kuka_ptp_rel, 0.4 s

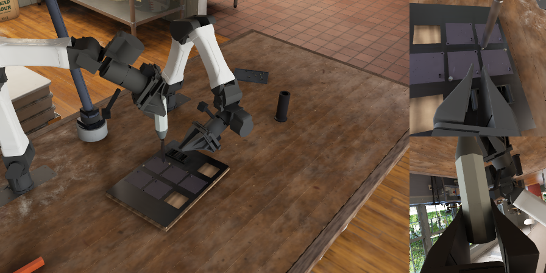R joints 44 -5 96 36 78 -6, 333 7 247, 42 70 -58, -84 54 3, 34. L joints 10 21 117 42 30 90, 350 78 89, -15 -85 -50, -99 17 0, 12. Camera 1034 -653 883, -51 62 -60, 75 66 4

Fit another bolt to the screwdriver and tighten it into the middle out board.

R: PTP_REL {A1 2.07, A2 -0.55, A3 2.14, A4 -0.92, A5 9.71, A6 4.60}
R: GRIP(23.8)
